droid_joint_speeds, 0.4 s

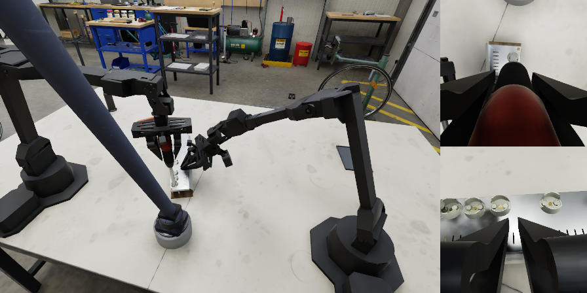R joints 62 27 97 59 39 87, 208 50 52, -27 65 -71, 92 38 0, 8. L joints 81 12 86 1 81 103, 125 54 169, -1 -3 -100, -39 92 -2, 35. Camera -310 -211 571, 77 20 -60, 26 -97 1

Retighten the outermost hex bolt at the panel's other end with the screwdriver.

[0.00, 0.00, 0.00, 0.00, 0.00, 0.00, 0.88, 0.00, 0.00, 0.02, 0.00, -0.03, 0.00, 0.64]
